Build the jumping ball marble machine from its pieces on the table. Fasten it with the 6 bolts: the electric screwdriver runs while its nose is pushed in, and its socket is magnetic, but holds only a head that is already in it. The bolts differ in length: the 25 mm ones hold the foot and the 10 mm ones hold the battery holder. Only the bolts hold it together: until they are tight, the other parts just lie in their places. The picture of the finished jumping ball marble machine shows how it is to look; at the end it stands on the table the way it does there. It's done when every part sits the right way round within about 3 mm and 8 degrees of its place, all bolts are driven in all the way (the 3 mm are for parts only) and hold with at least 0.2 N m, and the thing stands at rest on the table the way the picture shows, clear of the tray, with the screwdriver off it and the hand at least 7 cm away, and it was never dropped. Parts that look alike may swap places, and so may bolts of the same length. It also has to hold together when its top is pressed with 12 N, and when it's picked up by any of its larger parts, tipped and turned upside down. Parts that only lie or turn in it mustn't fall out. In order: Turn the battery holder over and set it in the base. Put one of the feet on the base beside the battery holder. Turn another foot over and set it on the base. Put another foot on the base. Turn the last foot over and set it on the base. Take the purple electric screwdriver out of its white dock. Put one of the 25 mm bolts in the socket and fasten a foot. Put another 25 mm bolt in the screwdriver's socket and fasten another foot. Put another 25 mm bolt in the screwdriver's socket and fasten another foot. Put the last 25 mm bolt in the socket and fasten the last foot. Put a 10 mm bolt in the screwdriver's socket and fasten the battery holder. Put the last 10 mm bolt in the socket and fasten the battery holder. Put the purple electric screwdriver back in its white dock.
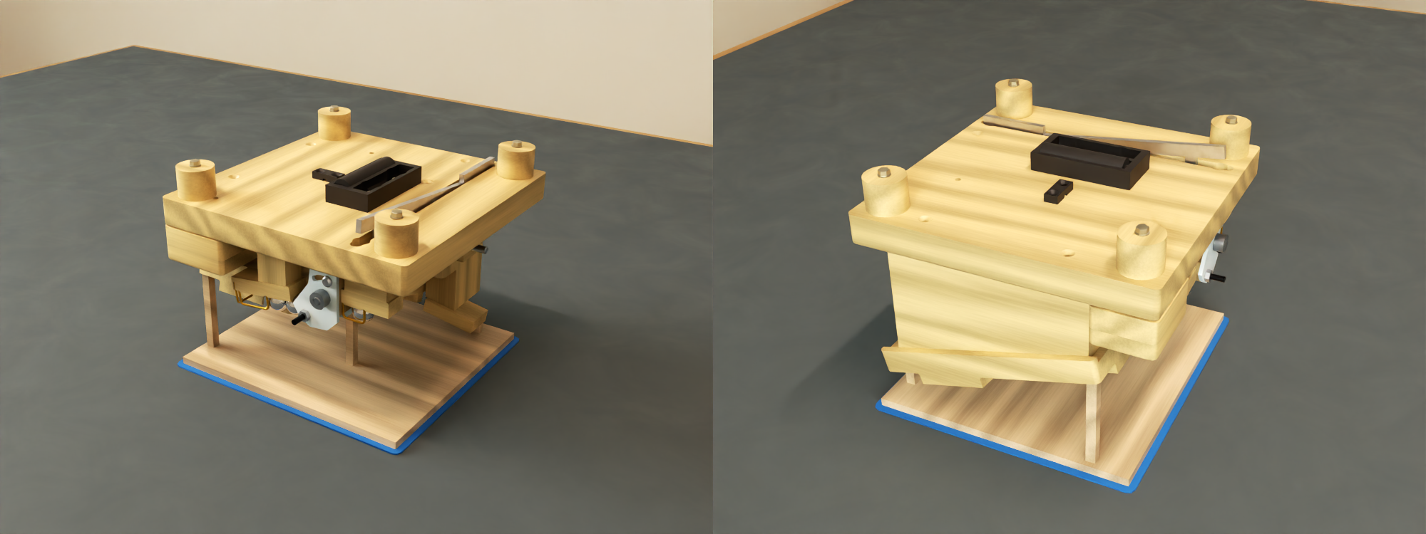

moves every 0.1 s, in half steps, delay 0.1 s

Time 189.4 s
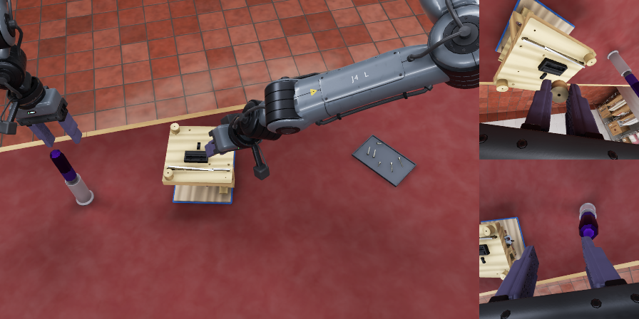C557 R388705397511599493401511503059e377605465 L476716394459588524411467468022e567617369

R475510495507504516500 L515548493465536459500
R490506495502502508500 L514542491472532461500
L511534494479526467500
L507520496486518477500
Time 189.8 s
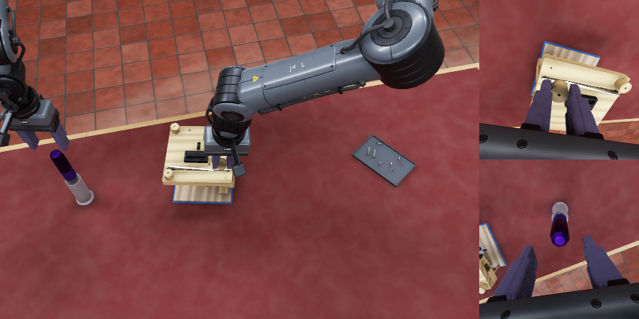C557 R383707396501600499400501506059e379605461 L479727392490599507400490498022e543615370

L504510499494510487500
R502500499 L502504499
hold
L501500502500500500500
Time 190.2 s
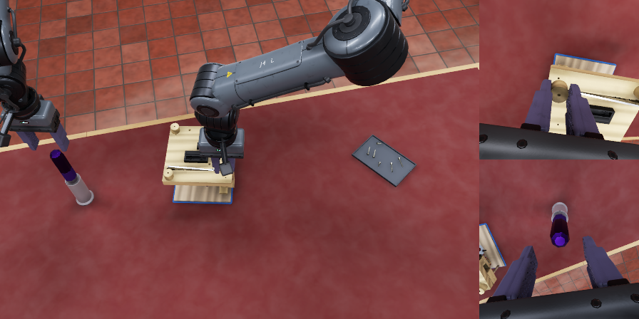C557 R383707396501600499400501506059e379605461 L480729391499600502400499505022e538615371

hold
hold
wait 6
L500502500
L499508498
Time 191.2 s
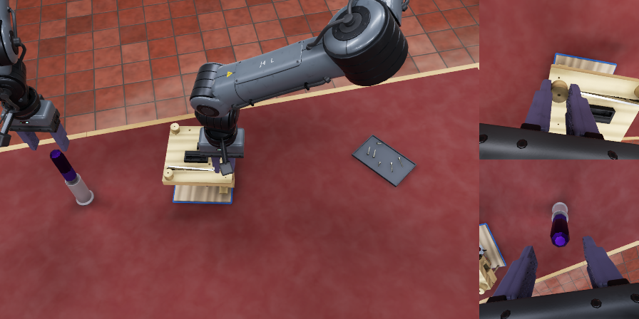C557 R383707396501600499400501506059e379605461 L480729392499600502400499505022e538615371

L499516498
L500526500
L501532502
L499530503
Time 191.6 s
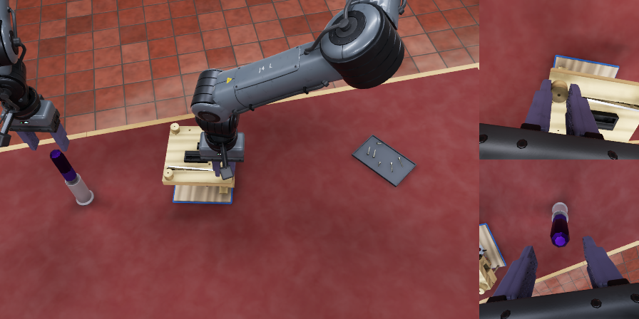C557 R383707396501600499400501506059e379605461 L480734392499600502400499505022e537619372

L498522501
L500514500
L500508500
hold
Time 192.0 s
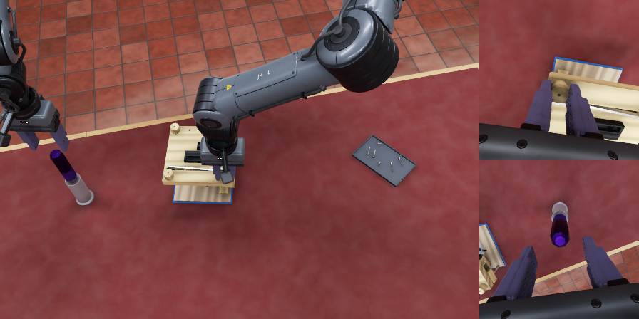C557 R383707396501600499400501506059e379605461 L480737392499600502400499505022e536621373

hold
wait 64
R500502500 L501506502500500500514
R498508501 L501506502500500500513
R498520501500498500500
